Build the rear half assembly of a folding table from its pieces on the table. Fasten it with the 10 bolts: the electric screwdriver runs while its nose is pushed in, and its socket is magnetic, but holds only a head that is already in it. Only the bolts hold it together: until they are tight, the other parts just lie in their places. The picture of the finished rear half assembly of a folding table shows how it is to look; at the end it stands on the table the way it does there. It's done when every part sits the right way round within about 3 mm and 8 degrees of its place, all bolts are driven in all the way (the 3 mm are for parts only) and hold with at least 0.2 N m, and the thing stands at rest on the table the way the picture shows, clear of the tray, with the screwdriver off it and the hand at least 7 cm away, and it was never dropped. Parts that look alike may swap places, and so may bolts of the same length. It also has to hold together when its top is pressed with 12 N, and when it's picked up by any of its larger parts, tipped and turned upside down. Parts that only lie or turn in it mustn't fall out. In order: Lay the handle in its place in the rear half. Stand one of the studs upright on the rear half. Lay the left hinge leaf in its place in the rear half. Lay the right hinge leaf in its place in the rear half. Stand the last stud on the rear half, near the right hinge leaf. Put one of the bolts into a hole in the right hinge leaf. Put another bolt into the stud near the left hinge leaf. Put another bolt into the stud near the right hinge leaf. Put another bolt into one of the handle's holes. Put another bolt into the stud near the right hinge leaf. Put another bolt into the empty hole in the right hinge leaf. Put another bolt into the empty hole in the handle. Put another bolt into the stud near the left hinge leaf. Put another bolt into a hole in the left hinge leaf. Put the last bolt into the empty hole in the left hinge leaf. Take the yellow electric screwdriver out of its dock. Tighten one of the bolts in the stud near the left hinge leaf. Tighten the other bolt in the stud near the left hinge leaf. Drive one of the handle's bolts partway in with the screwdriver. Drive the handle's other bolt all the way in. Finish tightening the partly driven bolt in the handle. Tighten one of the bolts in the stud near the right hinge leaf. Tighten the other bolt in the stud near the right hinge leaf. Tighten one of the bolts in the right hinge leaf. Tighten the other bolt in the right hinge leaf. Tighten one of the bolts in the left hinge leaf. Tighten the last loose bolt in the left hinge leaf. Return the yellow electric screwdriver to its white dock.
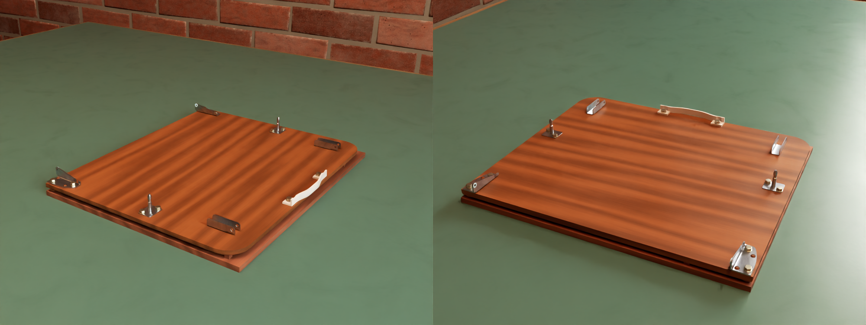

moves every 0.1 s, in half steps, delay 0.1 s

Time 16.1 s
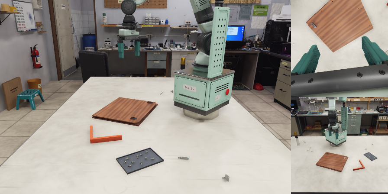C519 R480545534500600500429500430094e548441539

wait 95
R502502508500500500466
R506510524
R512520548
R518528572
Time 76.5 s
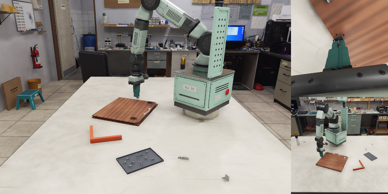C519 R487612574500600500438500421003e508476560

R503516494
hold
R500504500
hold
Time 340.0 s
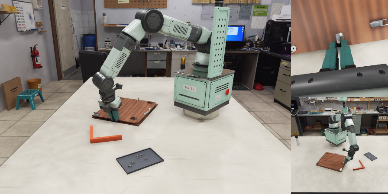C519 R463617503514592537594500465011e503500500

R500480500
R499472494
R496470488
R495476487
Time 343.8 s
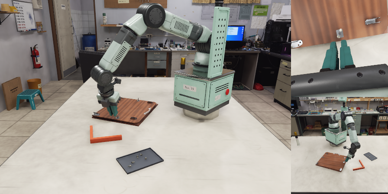C519 R462610501514592537594500466014e505496500

R507498476496476502497
R512498467496468500500
R511498462494464501500
R511498462494462501500
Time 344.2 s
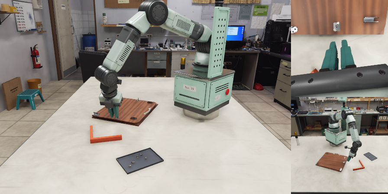C519 R464609495506593535599499485012e508493498

R511498462496462500500
R511498462496464500500
R513498461495464498500
R513500461493464499500
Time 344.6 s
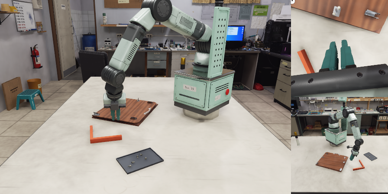C519 R466609486496595532599500513012e511490495

R515500460493464499500
R515500460495464498500
R513500461495462498500
R515500460495462498500
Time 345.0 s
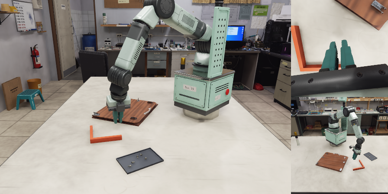C519 R469609478489596526592500540012e513487493

R516500462496464497500
R515500460496464497500
R515502460495462496500
R516502462495462496500
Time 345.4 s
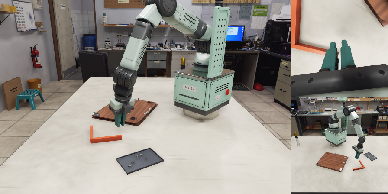C519 R473609469485597519577500564012e515486492

R516502462495464496500
R515500460495464496500
R515502460495462496500
R517502459495464496500
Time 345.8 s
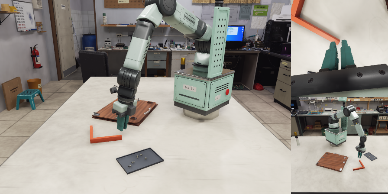C519 R476610462484598512559500581012e515486492

R517504459497464495500
R517504459497464495500
R516504462497464495500
R516502462498462496500
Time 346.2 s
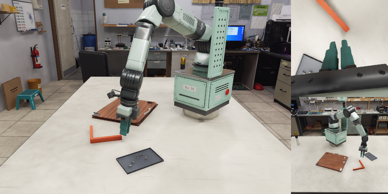C519 R480610452485599505532500595012e514488493

R516504462500462496500
R518504461499462494500
R516504462499464494500
R519504463499464494500
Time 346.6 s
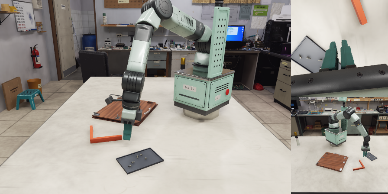C519 R483611444488599501504500600012e512491493

R518506461500462496500
R518504461500462496500
R518506461502464495500
R517506464502464495500
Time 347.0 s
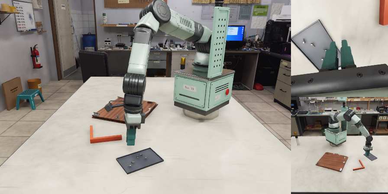C519 R487612436493600498476500597012e510496492

R519508463502462495500
R517506464502464495500
R516506466502466495500
R514506470503468496500
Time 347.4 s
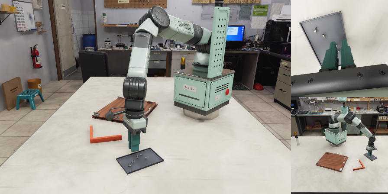C519 R491613428497600499451500587012e509503490

R513506473501474497500
R510506476501478497500
R508504485501484497500
R504502491500490500500
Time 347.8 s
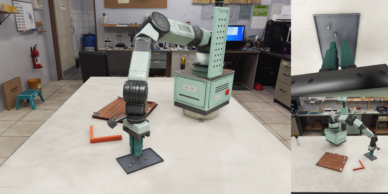C519 R493615422500600500435500576012e509508487

R503500496500496500500
hold
R500500500
hold
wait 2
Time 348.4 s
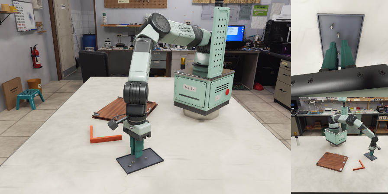C519 R493615421500600500433500574012e509509487

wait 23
R497502499
R492510493500502500500
R488518490
R491522491
R494520492
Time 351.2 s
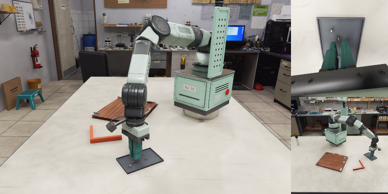C519 R492617420500600500434500575012e509512486

R497518495
R499512498
hold
R500502500
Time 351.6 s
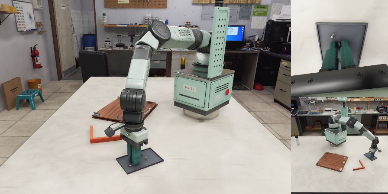C519 R491621419500600500434500575012e510516484

hold
R500500500500502500500
hold
hold
hold
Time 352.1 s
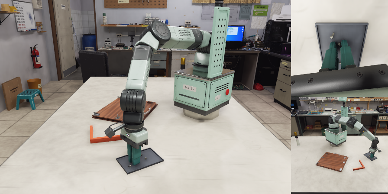C519 R491621419500600500434500575012e510516484

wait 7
R500500500500500500497
R500500500500500500509
R500500500500500500497
hold
hold
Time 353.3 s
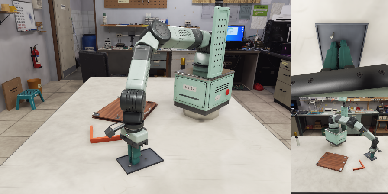C519 R491621419500600500434500575010e510516484

hold
R500500500500500500497
hold
hold
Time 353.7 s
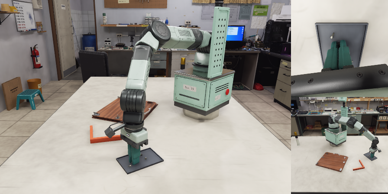C519 R491621419500600500434500575006e510516484

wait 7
R500496500
R501486502500506500500
R501482502500514500500
R502488499500524500500
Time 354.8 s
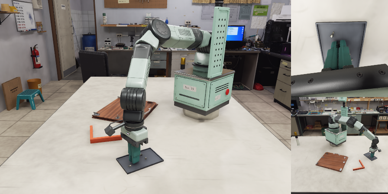C519 R491619420500600500437500577006e510515485

R503496496500532500500
R502500499500536500500
R502500499500538500500
R504500498502538499500
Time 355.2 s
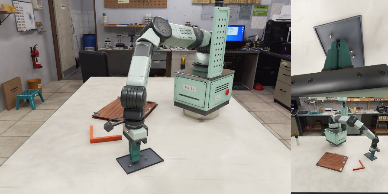C519 R491618419500600500457500590006e511513484

R504500498502536499500
R502500499500536500500
R502500499500538500500
R503500496500538500500
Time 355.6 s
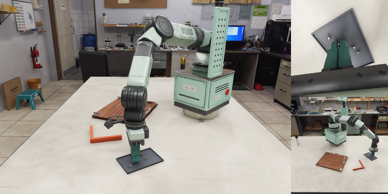C519 R492618419500600500480500598006e512512482

R503500496500538500500
R502500499500536500500
R502500499500536500500
R502500499500536500500
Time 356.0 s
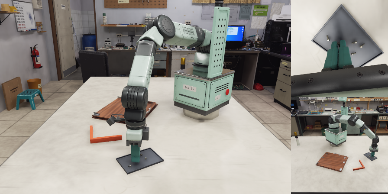C519 R493618418500600500512500599006e514511481

R504500498500536500500
R503500496500536500500
R503500496500534500500
R502500499500528500500
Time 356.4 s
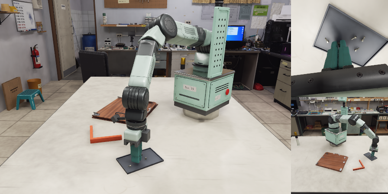C519 R493618418500600500538500592006e515510479

R502500499502520499500
R502504499500514500500
R502508499500510500500
R500512500
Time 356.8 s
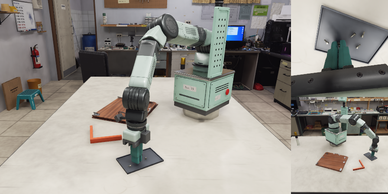C519 R493618418500600500550500586006e516510478

R500514500
hold
hold
hold
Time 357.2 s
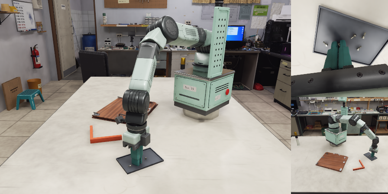C519 R493621418500600500552500585006e517511477

hold
R500500500500500500506
hold
hold
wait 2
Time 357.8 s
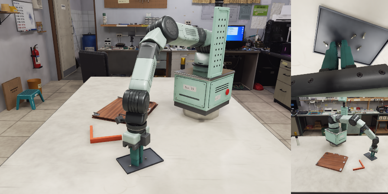C519 R493621418500600500552500585012e517511477

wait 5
R500498500
R500486500498500496500
R498472501496500493500
R498470501492500484500
R498472501486500478500
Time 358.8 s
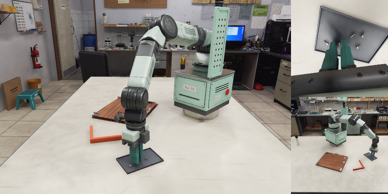C519 R493618418503600499552500585012e515510479

R497476499484500474500
R499476498485500476500
R498480501487502480500
R498484501489500483500
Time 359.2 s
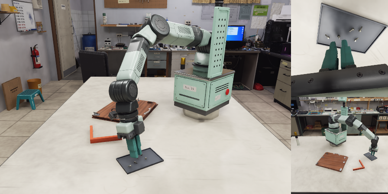C519 R493612418519597488552500585012e508511488

R498488501493500488500
R500492500495500491500
R502496499
hold
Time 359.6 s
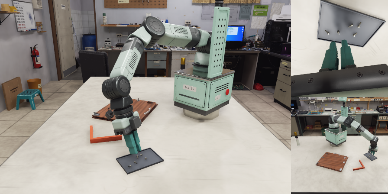C519 R493609418529594482552500585012e505513493

hold
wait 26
R500500500499500498500
R500504500496500493500
R500508500493500488500
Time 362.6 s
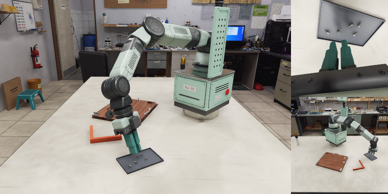C519 R493609418530594482552500585012e504513493

R503510501487500480500
R502512499483502473500
R500514500481502469500
R502514499481500469500
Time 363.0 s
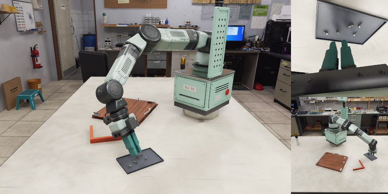C519 R493611418542587474553500585012e501522497

R500514500481500469500
R500512500482502471500
R500510500483502477500
R500508500487502480500
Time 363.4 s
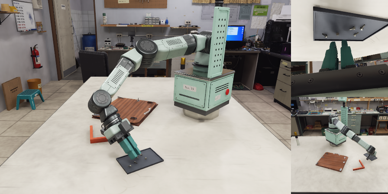C519 R493614418560571463553500585012e500537500

R500508500490500485500
R502512499493500490500
R500514500497500495500
R500514500
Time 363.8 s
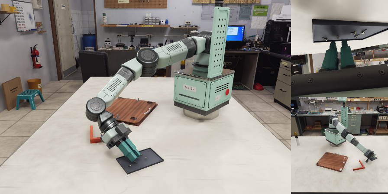C519 R493616418567560457554501584012e502546500

hold
R500504500
hold
hold
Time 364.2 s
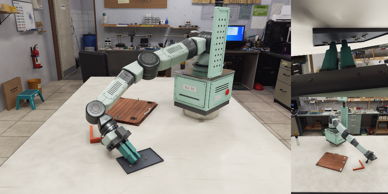C519 R493618418568559457554500584012e503549498

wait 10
R500500500500500500497
hold
hold
R500500500500500500508
R500500500500500500497
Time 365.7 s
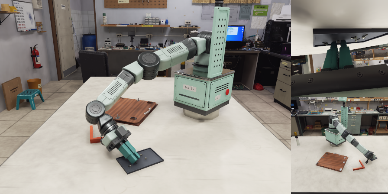C519 R493618418568559457554500584008e503549498

hold
R500500500500500500497
hold
hold
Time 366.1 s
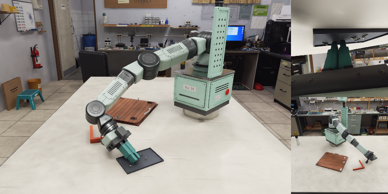C519 R493618418568559457554500584006e503549498

hold
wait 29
R502494499
R502480499502500504500
R502472499506500511500
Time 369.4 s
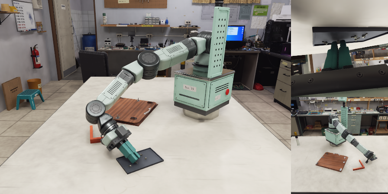C519 R493617418568560457554500584006e503548499

R502476499512500518500
R502480499519500526500
R500482500520500530500
R499482503519502531500
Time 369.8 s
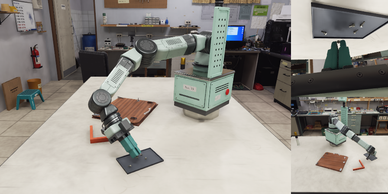C519 R494612417559571462554500584006e499535501

R497482506520504533500
R491482514520506530500
R482484526519512526500
R471486543517518523500
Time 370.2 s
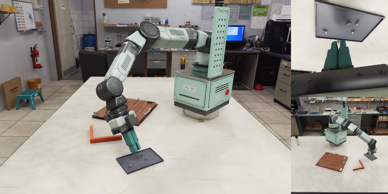C519 R492608420537589474557500582006e500517499

R460490560515524519500
R452494571516530517500
R451496574515532515500
R453494573514530513500
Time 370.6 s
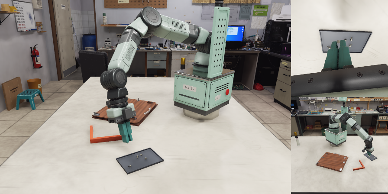C519 R483606433520596479572500569006e502503503

R452496576515530510500
R450500577516532509500
R450500577519532510500
R452500576518530508500
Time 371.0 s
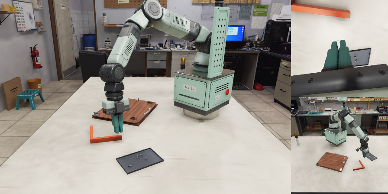C519 R474606447509599486585500553006e503494507

R454500575518530508500e510482497
R454502579520532508500
R455502574519532506500
R454504575519532506500
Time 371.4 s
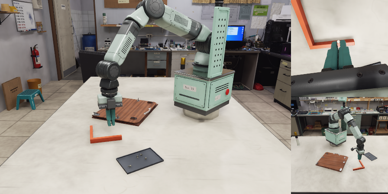C519 R464606464501600498595500531006e505490507

R455506576520532503500
R456506578520530503500
R457508577520530503500
R458508579521532500500
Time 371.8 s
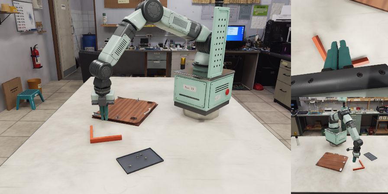C519 R453607483499599514600500505006e503492507

R458506579520532499500
R459508576520530499500
R461508571519528497500
R466508564516526496500
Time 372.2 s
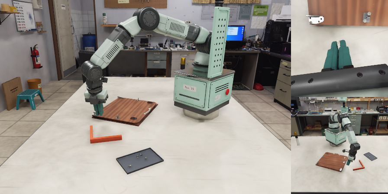C519 R444609500506596528598500482006e500500509

R471508552512520498500
R478508539511516499500
R485504526508512498500
R492502518
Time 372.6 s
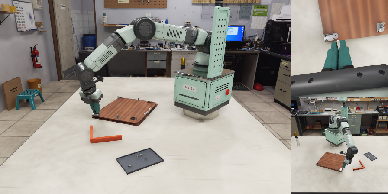C519 R439610510512593535595500467006e496510511

R496502509502502499500
hold
hold
hold
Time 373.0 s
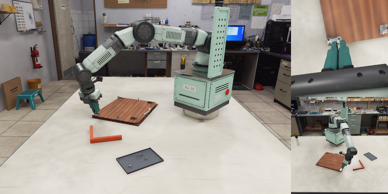C519 R438610512514592536594500466006e496513512

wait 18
R500502500
R503512505
R503522510
R502524508
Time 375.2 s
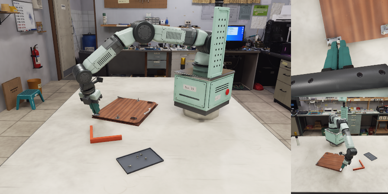C519 R438612512514592536594500466006e496513512

R501518502
R500512500
R500506500
R500504500
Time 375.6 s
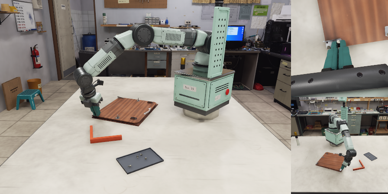C519 R439616513514592536594500466006e495516513

R500504500
R500504500
hold
R500502500
